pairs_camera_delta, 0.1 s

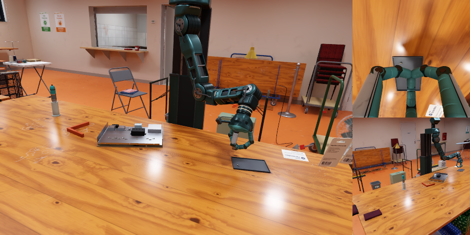R 260 135 936, -5 94 34, 61 -24 76, 0, tips 0 -8 136, 7 4 136, -7 4 136. Base. Camera 494, 5 -94 -34

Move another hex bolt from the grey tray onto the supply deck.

position x=-4 y=+0 z=+1 rotation rx=+0.0 ry=+0.5 rz=+0.2 thumb thumb_x=+0 thumb_y=+2 thumb_z=-1 index index_x=-3 index_y=-2 index_z=-2 middle middle_x=+3 middle_y=-2 middle_z=-2 | base forward=+0 left=+0 turn_left=+0.0
